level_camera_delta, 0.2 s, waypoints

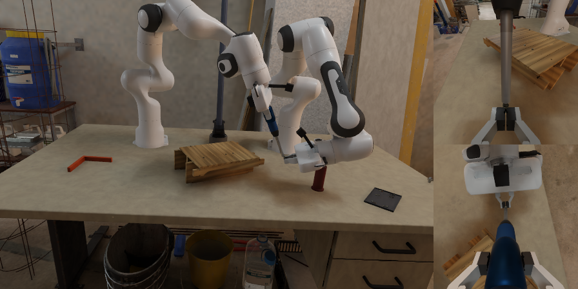R 194 221 969, 40 91 -7, -25 3 -97, 37. L 277 385 953, -94 31 16, 17 0 99, 2. Camera 515, 2 33 94, 100 -5 0

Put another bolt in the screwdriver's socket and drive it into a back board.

R502501499500500500490 L500500500500500500498
